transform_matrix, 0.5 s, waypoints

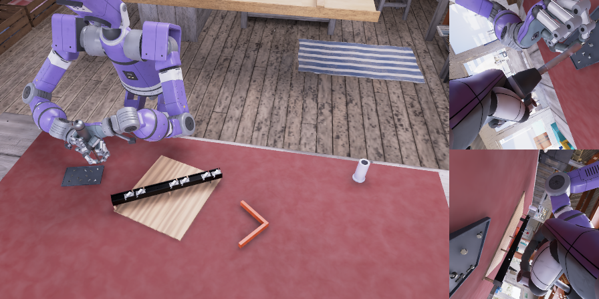R 485 43 79, 79 56 -26, -58 82 0, 0, tips 17 39 107, 19 51 108, 7 44 64, -10 42 57. L 558 12 207, 82 -47 -32, 52 85 8, 0, tips 36 -64 103, 19 -35 72, 5 -34 71, -9 -30 67. Base. Camera 1317 710 1082, -70 -15 -70, -21 98 -1
right matrix: -0.211 -0.579 0.788 0.485 -0.147 0.816 0.560 0.043 -0.966 0.002 -0.257 0.079; gripper: 0.000; thumb: 0.017 0.039 0.107; index: 0.019 0.051 0.108; middle: 0.007 0.044 0.064; ring: -0.010 0.042 0.057
left matrix: -0.235 0.516 0.824 0.558 0.236 0.853 -0.466 0.012 -0.943 0.085 -0.322 0.207; gripper: 0.000; thumb: 0.036 -0.064 0.103; index: 0.019 -0.035 0.072; middle: 0.005 -0.034 0.071; ring: -0.009 -0.030 0.067
base: 0.000 0.000 0.000

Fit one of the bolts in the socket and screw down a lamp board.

right matrix: -0.211 -0.579 0.788 0.485 -0.147 0.815 0.560 0.043 -0.966 0.003 -0.257 0.080; thumb: 0.017 0.042 0.105; index: 0.020 0.046 0.104; middle: 0.007 0.045 0.064
left matrix: -0.245 0.517 0.820 0.558 0.243 0.852 -0.464 0.008 -0.939 0.086 -0.334 0.203; thumb: 0.034 -0.074 0.096; index: 0.021 -0.043 0.054; middle: 0.006 -0.041 0.053; ring: -0.011 -0.041 0.048
